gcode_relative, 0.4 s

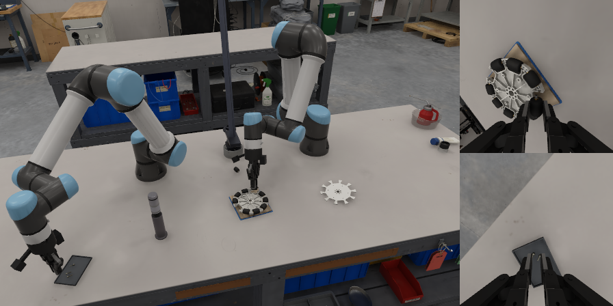R 607 -718 76, 0 0 -100, -71 -71 -1, 13. L 324 25 60, 40 -8 -91, -78 50 -39, 20. Camera 1388 -263 958, -82 14 -56, 20 98 -4

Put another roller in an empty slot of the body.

T2 G91 G1 X0.0 Y0.0 Z-10.1 A0.0 B0.0 C0.0 S0.3
